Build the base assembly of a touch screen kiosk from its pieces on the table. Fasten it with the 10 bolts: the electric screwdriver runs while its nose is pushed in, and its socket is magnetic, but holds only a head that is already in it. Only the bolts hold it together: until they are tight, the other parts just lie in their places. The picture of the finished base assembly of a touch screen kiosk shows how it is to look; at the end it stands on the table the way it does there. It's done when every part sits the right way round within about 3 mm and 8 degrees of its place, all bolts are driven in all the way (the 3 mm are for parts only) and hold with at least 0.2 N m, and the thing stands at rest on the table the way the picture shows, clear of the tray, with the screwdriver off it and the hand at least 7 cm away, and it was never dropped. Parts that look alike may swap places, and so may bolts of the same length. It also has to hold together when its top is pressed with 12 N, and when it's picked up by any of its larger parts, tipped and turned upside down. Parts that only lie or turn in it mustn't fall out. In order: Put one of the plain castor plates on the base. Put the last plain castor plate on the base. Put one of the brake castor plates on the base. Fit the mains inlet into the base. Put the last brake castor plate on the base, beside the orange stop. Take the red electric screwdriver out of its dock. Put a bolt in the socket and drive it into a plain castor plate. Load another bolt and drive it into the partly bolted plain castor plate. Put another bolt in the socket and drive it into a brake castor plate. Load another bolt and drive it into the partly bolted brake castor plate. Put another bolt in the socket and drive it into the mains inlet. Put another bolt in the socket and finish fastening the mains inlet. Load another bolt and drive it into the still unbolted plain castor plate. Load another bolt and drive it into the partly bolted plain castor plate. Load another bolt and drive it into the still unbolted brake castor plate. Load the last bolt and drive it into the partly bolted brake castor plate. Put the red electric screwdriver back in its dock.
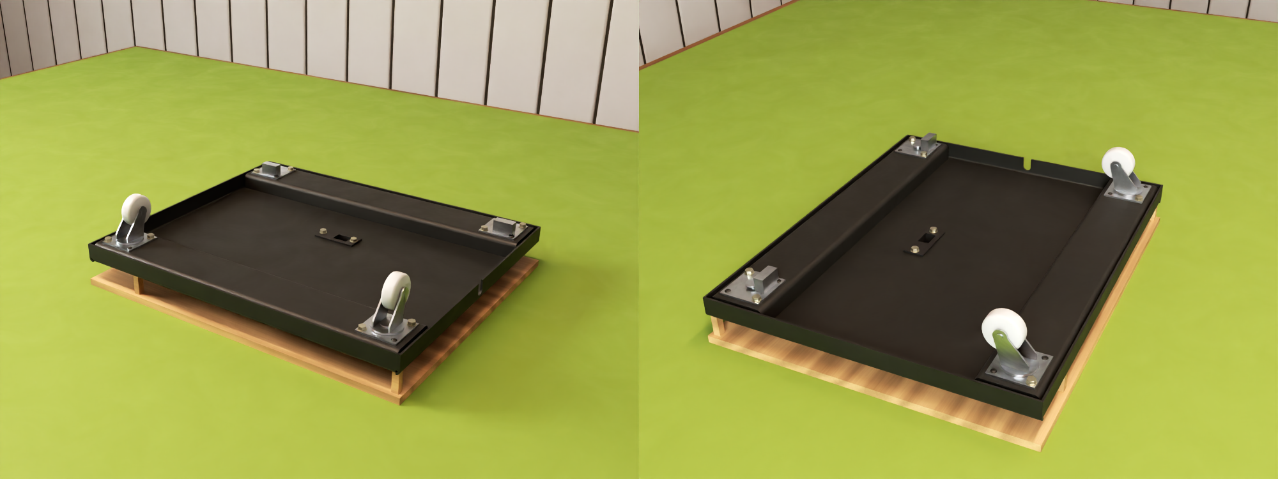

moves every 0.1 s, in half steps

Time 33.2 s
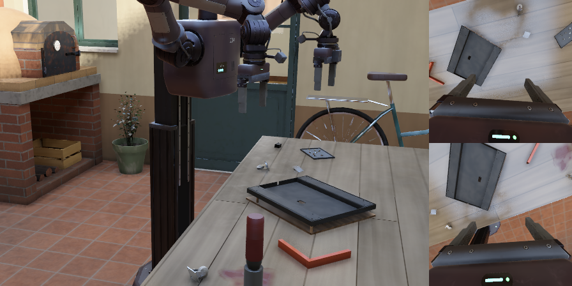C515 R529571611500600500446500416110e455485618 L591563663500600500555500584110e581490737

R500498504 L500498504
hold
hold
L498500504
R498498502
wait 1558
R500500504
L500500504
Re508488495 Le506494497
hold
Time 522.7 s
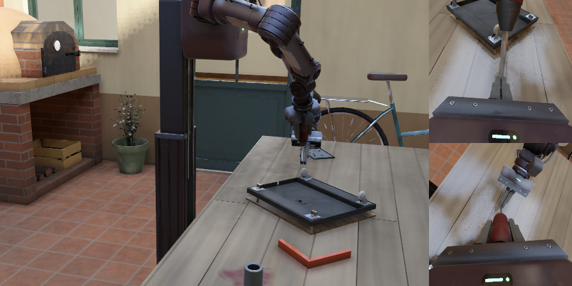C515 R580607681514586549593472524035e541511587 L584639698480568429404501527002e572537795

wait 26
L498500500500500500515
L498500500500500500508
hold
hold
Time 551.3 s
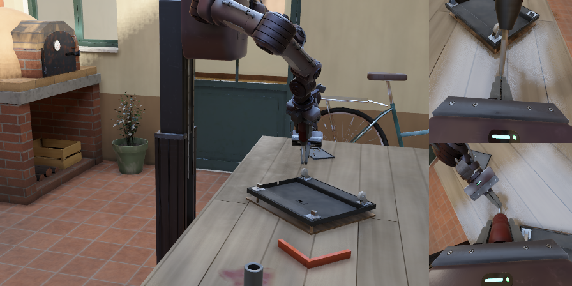C515 R580607680514587548569526433035e538516586 L585639698481570431404501528002e581529790

R500500500
R500498502
R498496504
R496496504
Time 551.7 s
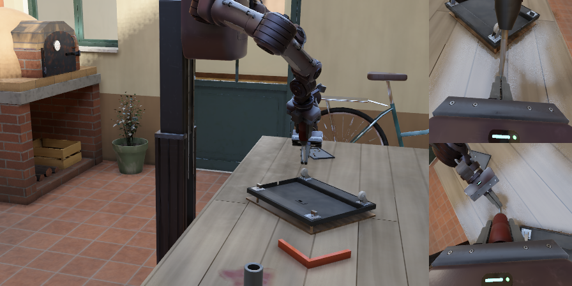C515 R580607681514587548569526432035e539516587 L585639698481570431404501528002e581529790

R494498501
R494500498502500500500
R496500496e500494500
R500500496
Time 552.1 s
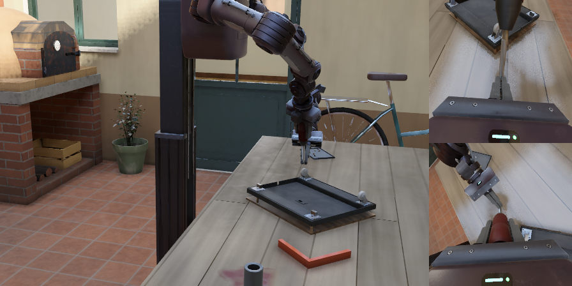C515 R580607680514586548569526433035e538515586 L585638698481570431404501528002e581529790

R502500498
R502498502
R499494506
R496494506
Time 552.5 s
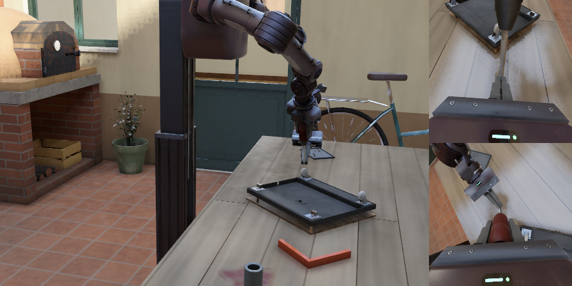C515 R580607681514587548569526433035e539515587 L585639698481570431404501528002e581529790

R492498503
R492500499
R494502496
R498502496
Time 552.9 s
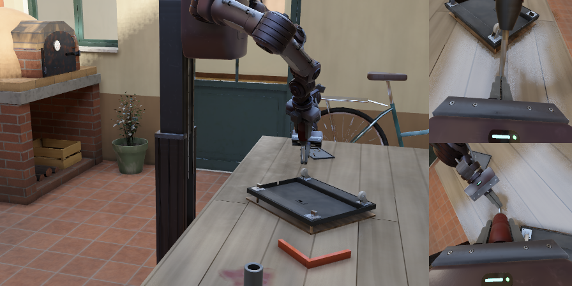C515 R580607680515586548569526433035e538515586 L585639698481570431404501528002e581529790

R500502500
R500500504497480490500
R498500504491444469500 L498496500
R498500502488420455500e521476510
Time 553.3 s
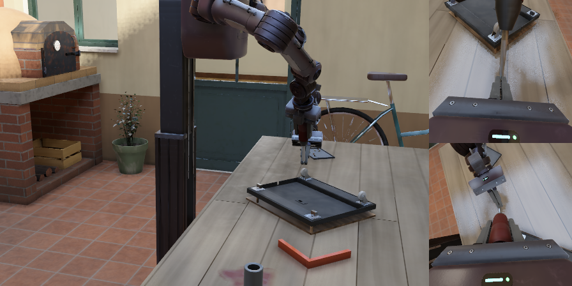C515 R580607681514586549588512454035e539514587 L585639698481570431404501528002e581529790

R498500502486414453500
R498498502486412453500
R498496502486412451500e521472514
R496498500489432463500
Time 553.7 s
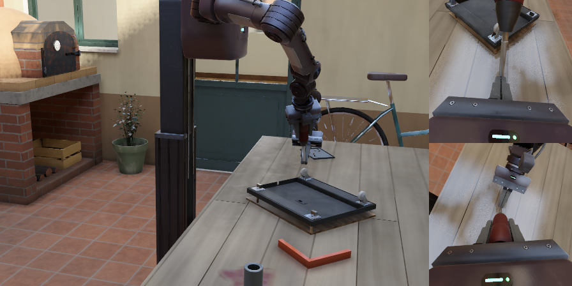C515 R580607681514586548595475516035e543508589 L585638698481570431404501528001e581529790

R496498500495468484500
hold
hold
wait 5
R496498500500498500500
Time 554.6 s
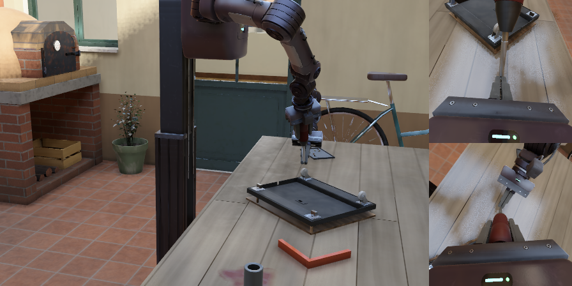C515 R580607681514586548593472524035e544507589 L585639698481570431404501528002e581529790

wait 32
L498498500500500500514
L498498500500500500508
hold
hold
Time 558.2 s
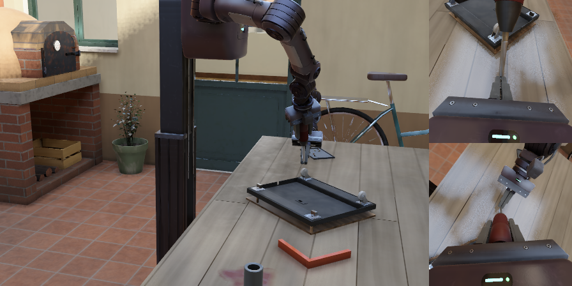C515 R580608681514586548593471524035e544507589 L585639698481570431404501528003e581529790

hold
L498500500
R500494498
R499488494
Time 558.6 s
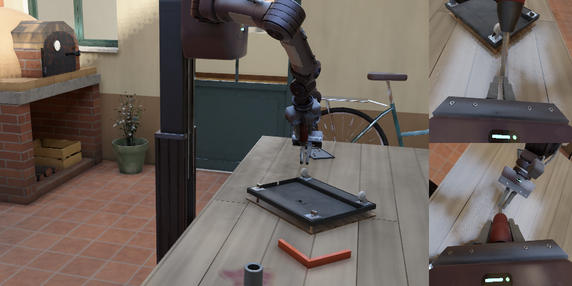C515 R580607681513586548593472525035e544507589 L585639698481570431404501528009e581529790

R493482485500504502500 L498498502
R482476472498512504500 L498496506
R470474455493522507500 L501494514502500500505
R457478440489536513500e460478469 L505492531506500499500
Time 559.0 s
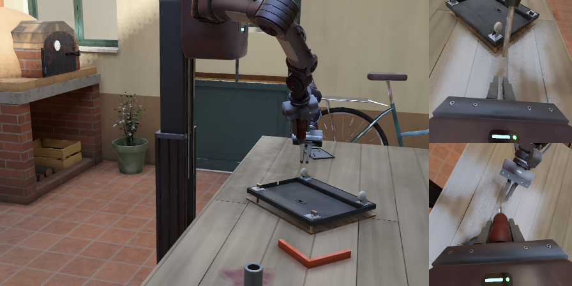C515 R576603673515589543596477513035e539504584 L586638700481571432404501528009e581528791

R446484429485546517500 L512490547510502495500e503472516
R434488422482554521500 L518494568519502494500
R430492420482558523500 L525500580525502490497
R428494420482558523500 L527506589529504490500
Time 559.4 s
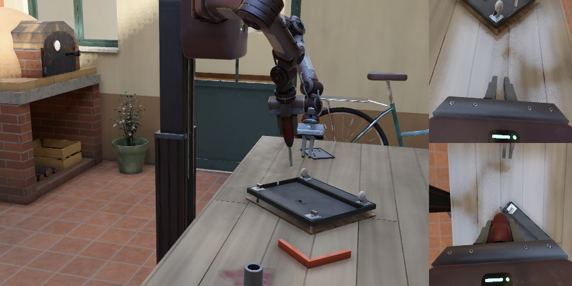C515 R562601656515596524596491475035e528499578 L591638716484581444405502530014e581521796

R430494420482558523500 L529506591533504489500
R430494422480558522500 L530506593533504489500
R432494426480556522500e463504487 L530506593533504489500
R441500435484548519500 L532506593533504489500
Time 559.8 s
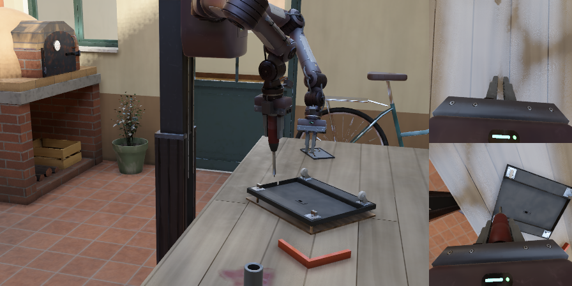C515 R547599639505600506578500437035e519499573 L598639737490594466406502533011e580514800

R452510450489538513500 L532506595533504489500
R468520469491522509500 L530506595533504489500
R481520486496510506500 L530506593533504489500
R492514495 L527512585529504490500e502504500
